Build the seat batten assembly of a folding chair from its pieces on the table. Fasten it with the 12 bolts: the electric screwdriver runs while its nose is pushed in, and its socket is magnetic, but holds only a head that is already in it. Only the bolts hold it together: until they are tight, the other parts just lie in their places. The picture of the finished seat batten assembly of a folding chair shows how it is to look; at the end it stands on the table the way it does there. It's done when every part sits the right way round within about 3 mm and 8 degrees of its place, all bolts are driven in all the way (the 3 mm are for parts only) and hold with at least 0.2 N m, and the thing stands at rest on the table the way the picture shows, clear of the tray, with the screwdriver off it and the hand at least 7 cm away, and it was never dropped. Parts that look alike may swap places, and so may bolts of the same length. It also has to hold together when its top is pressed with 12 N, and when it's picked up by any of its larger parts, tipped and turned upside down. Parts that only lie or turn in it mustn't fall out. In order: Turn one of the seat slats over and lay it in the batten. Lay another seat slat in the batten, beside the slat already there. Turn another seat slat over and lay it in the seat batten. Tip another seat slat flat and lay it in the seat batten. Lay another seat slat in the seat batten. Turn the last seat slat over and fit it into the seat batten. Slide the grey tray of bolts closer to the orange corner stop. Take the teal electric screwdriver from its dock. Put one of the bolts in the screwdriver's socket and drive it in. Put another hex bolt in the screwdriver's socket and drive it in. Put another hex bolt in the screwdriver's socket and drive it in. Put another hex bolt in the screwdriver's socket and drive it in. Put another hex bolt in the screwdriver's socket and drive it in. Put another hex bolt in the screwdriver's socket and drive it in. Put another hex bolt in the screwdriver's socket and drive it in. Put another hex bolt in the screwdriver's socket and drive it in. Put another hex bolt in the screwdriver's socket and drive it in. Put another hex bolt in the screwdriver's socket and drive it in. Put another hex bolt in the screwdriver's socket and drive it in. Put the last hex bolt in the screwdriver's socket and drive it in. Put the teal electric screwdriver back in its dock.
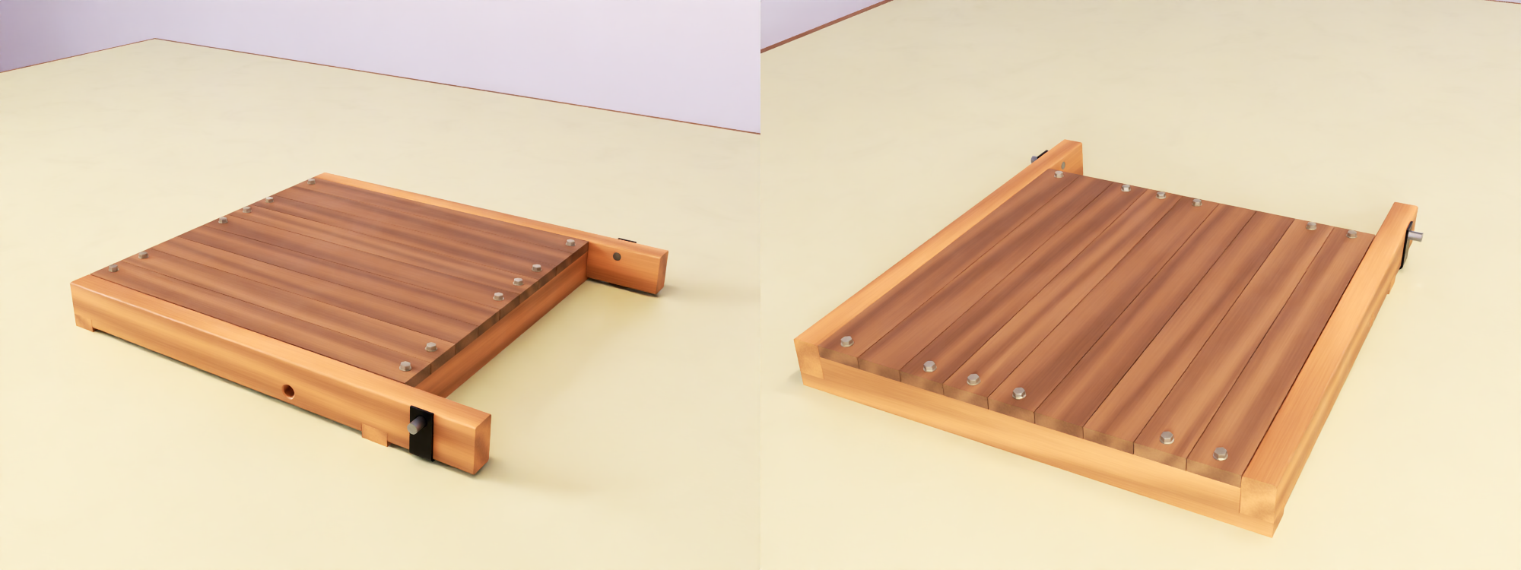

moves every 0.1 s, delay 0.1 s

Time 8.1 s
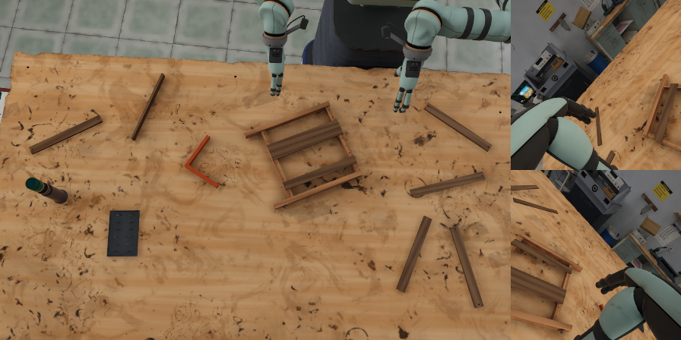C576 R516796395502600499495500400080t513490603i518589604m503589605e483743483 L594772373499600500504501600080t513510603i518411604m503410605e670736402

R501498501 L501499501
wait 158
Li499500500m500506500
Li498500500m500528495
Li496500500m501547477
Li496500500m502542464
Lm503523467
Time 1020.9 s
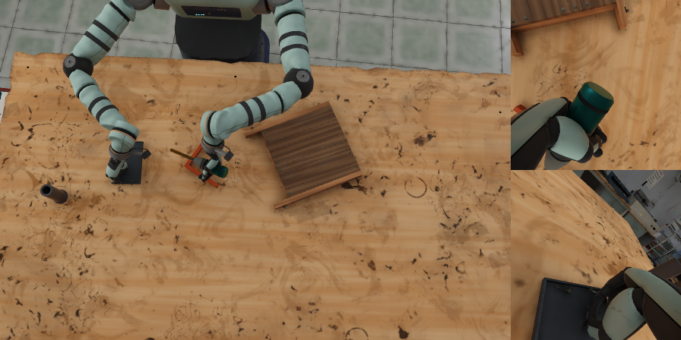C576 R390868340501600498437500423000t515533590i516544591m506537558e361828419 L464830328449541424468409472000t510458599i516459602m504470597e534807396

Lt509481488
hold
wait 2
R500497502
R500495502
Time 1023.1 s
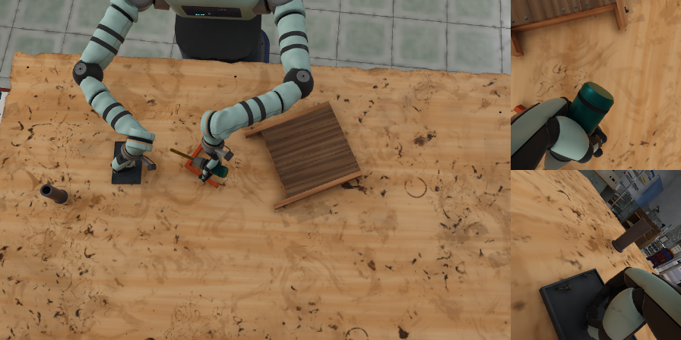C576 R395868345501600498406500465000t515533590i516544591m506537558e370825412 L464830328449541424468409472000t511457599i516459602m504470597e534807396

Rt500497500i500503500
Rt500497500i499503500
Rt500494501i499508500m500500501
Rt500495500i499508500m500500502
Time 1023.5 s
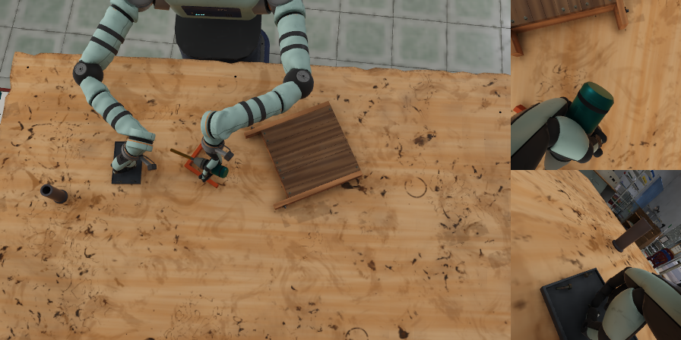C576 R395868345501600498407500464001t515529590i515548591m506537558e370826412 L464830328449541424468409472000t511457599i516459602m504470597e534807396

Rt500496500i499507500
Rt500497500i500502500m500500503
R500497501t500499500i500500501
R500495501t500501500
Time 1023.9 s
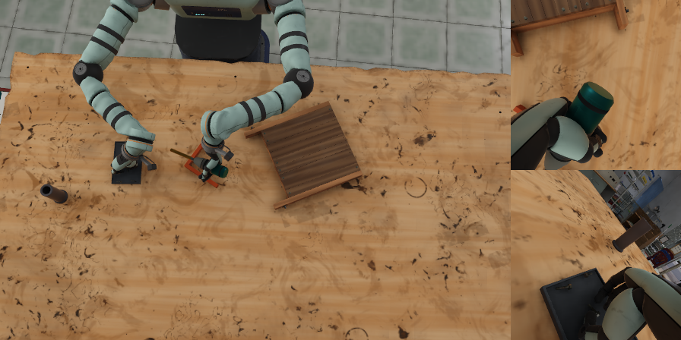C576 R395868345501600498407500464007t515525590i515554591m506537561e370826412 L464830328449541424468409472000t511457599i516459602m504470597e534807396

R501492502t500502500i500499500m500500499
R501488502500498500500t500503499m500500498
R500487501500495500500t500499500m500500501
R501487501500491500500t500499500 Lt509480487
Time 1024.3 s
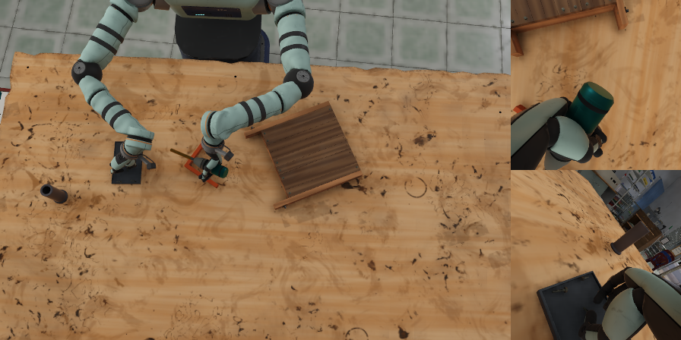C576 R395864344501600498408500461005t515527590i515553591m506537560e370824412 L464830328449541424468409472000t511457599i516459602m504470597e534807396

R501488501500488500500
R500491501500485500500
R500493502500483500500
R501493502500482500500
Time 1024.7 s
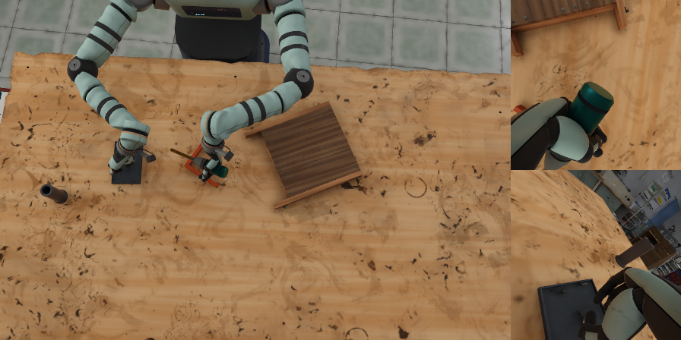C576 R394861344501600499419500442006t515526590i515553591m506537562e365824415 L464830328449541424468409472000t511457599i516459602m504470597e534807396

R501493501500481500500
R501493501499481500500
R500494501500482500500
R500493501500482500500
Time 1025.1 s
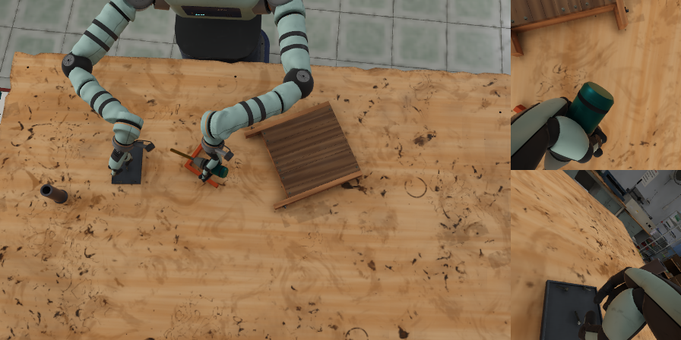C576 R394859344501600499442500419006t515526590i515553591m506537562e360825419 L464830328449541424468409472000t511457599i516459602m504470597e534807396

R501493501500482500500
R501493500500482500500
R500494500500482499500
R500494501500482499500
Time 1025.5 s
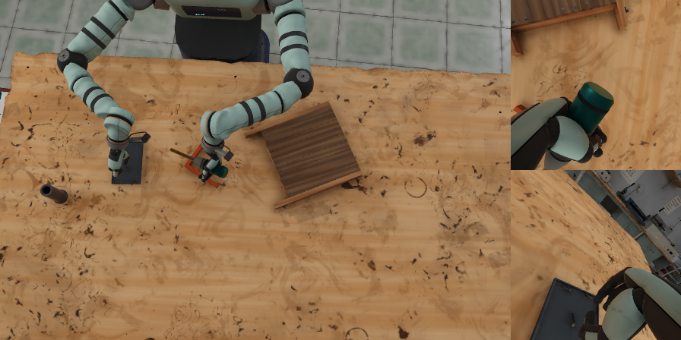C576 R394857343502600499463500407006t515526590i515553591m506537562e356825423 L464830328449541424468409472000t511457599i516459602m504470597e534807396

R500494501500482500500
R500494500500482500500
R500495500500482499500
R500496499500482498500
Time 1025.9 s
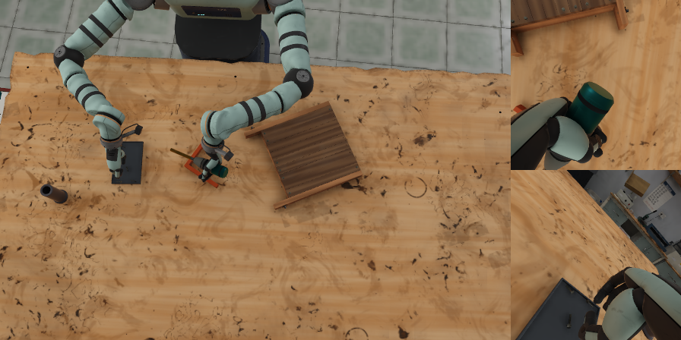C576 R394855343502600500491500400006t515526590i515553591m506537562e353826426 L464830328449541424468409472000t511457599i516459602m504470597e534807396

R500497499500482498500
R500498499501482498500
R499499499502482498500
R500500499502482497500
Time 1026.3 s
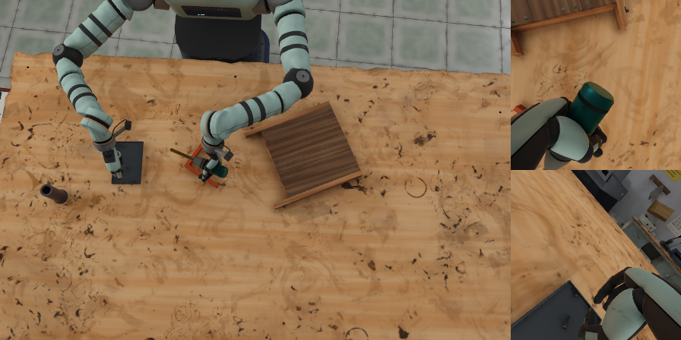C576 R393855342505600503519502402006t515526590i515553591m506537562e353827427 L463830328449541424468409472000t511457599i516459602m504470597e534807396

R501500499501482497500
R500501500501482498500
R500501501502482497500
R501501501502482497500
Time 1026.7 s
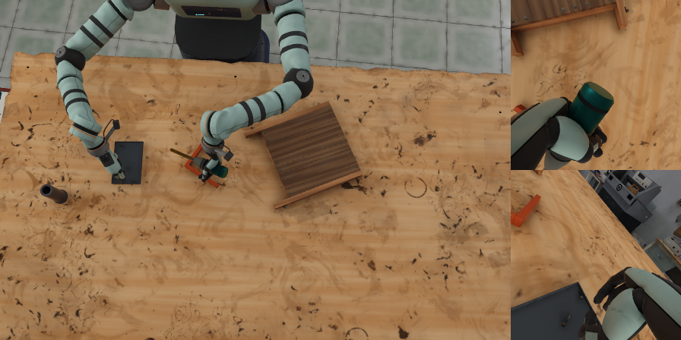C576 R393856341509599507545502411006t515526590i515553591m506537562e355829425 L463830328449541424468409472000t511457599i516459602m504470597e534807396

R501501500502482497500
R501501501502482497500
R500500501501482498500
R500500500501483498500
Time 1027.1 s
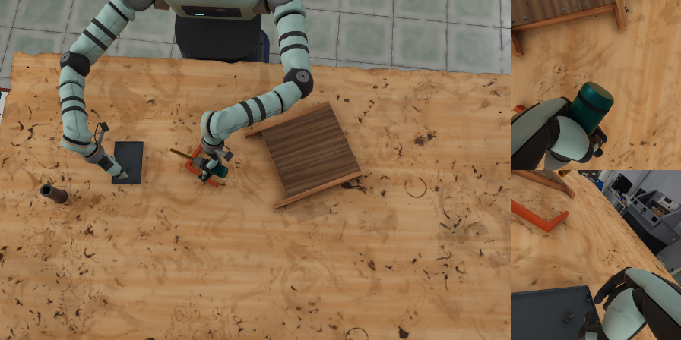C576 R393858340511599512569502427006t515526590i515553591m506537562e359830421 L463830328449541424468409472000t511457599i516459602m504470597e534807396

R501500500502483498500 Li501509496
R501501501502482498500
R501500501502483498500 Li500507497
R501500501501486498500 Li499503499m500501500
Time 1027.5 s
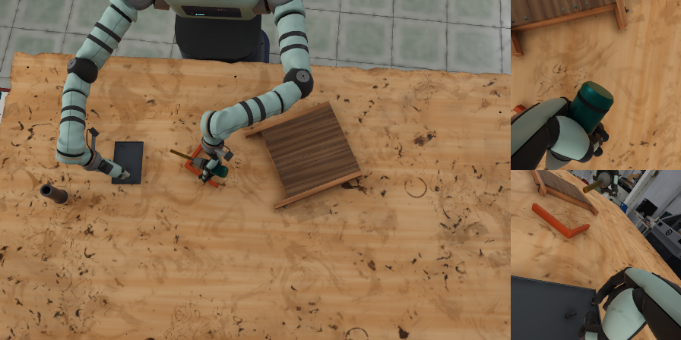C576 R393859340511598518586500448006t515526590i515553591m506537562e367828415 L463830328449541424468409472000t513456599i519459603m504469598e534807396

R501499501501488498500 Li499503499m500502499
R501498501501492499500 Li499506498m500502500
R501498502500496500500 Lm500501500
R501498503500498501500 Lt506483489
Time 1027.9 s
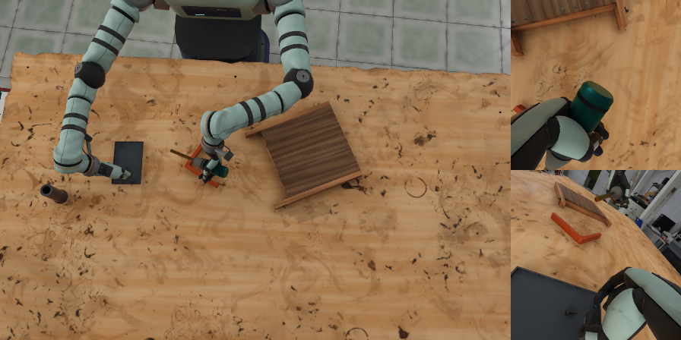C576 R393859339511597520592498460006t515526590i515553591m506537562e373825411 L464830328449541424468409472000t513455598i520457604m504468599e534807396

R501498503 Li498506498
R501498503500500500500
Lt506484490
Li498507497
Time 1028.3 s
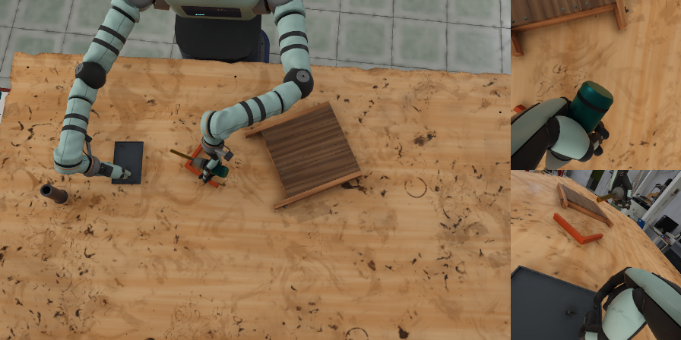C576 R393859340510597521592499461006t515526590i515553591m506537562e373825411 L464830328449541424468409472000t514455598i521457603m504468599e534807396

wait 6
Lm500502499
Lt506485491
hold
hold
hold
Li497507497
hold
Li497508497
Lt506485491
Li498509496
hold
Lt506486491
Li497507497
Lt505486492i497506498
Li497507497
Li497509496
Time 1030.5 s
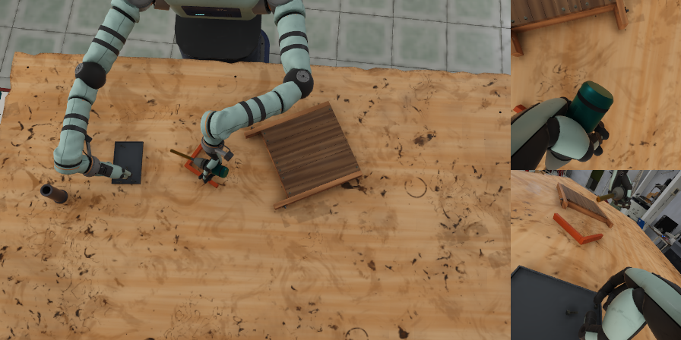C576 R393859340510597521592499461006t515526590i515553591m506537562e373825411 L464830328449541424468409472000t513455598i520457603m504468599e534807396

R502499503
R503505506500502500500
R503510510500504500500
R503513511499504500500
R504513510499503500500 Li498510496
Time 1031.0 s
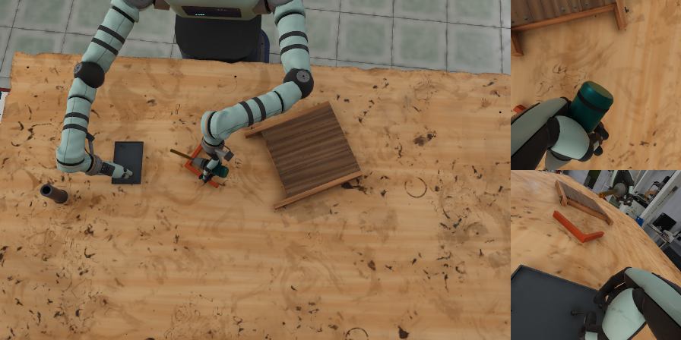C576 R394863342511597520590499457006t515526590i515553591m506537562e368830415 L464830328449541424468409472000t513455598i520457603m504468599e534807396

R503509506
R501506503 Lt506487492i497509496
R501503501 Li496506497m500503498
R501501501 Lt505487493
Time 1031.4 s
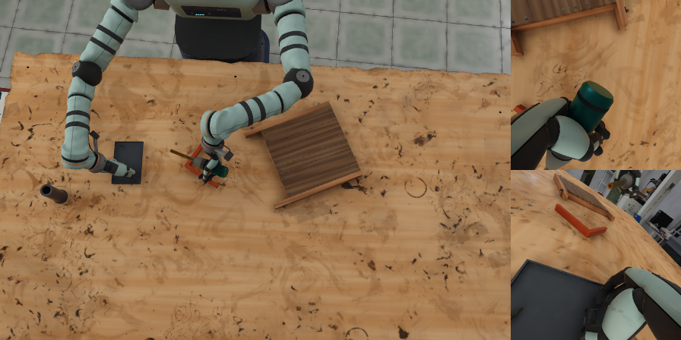C576 R395868343511597520589499455006t515526590i515553591m506537562e367833416 L464830328449541424468409472000t514455598i521457603m504468599e534807396

Li497509496
Li497511495m500502499
Rt500503501i500497501
Rt500504501i501496501 Li498512495
